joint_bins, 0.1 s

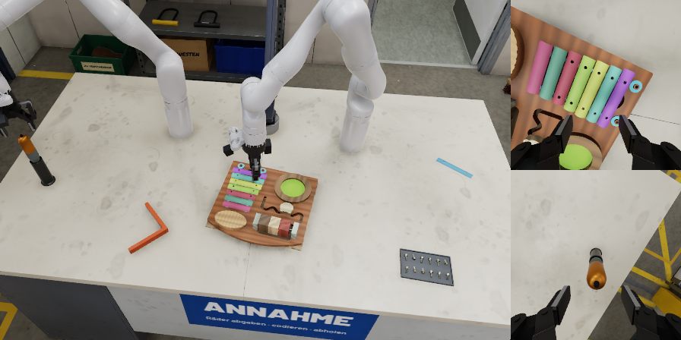R joints -72 33 -32 78 17 74 66, 360 -736 248, 0 0 -100, 45 -90 0, 70. L joints 35 36 -28 108 22 42 2, 304 -15 91, -2 -1 -100, -97 -23 2, 65. Camera 1191 87 1103, -65 -7 -75, -11 99 0

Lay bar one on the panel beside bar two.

128 128 128 128 128 128 128 210 122 124 131 134 125 126 124 193
